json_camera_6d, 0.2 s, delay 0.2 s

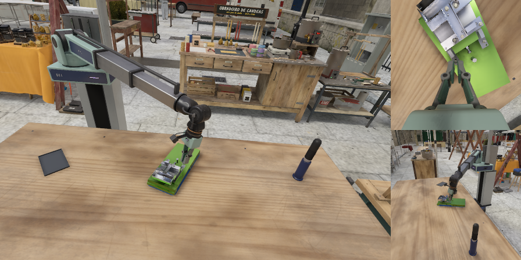R -46 131 873, -28 86 43, -60 -51 62, 6. Base. Camera 686, 8 -82 -57
{"arm": {"position": [-0.046, 0.131, 0.873], "rotation": [-0.752, 0.078, -0.655, -0.596, -0.507, 0.623], "gripper": 0.006}, "base": [0.000, 0.000, 0.000]}

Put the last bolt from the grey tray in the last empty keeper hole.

{"arm": {"position": [-0.045, 0.144, 0.881], "rotation": [-0.750, 0.077, -0.656, -0.598, -0.503, 0.624], "gripper": 0.000}, "base": [0.000, 0.000, 0.000]}
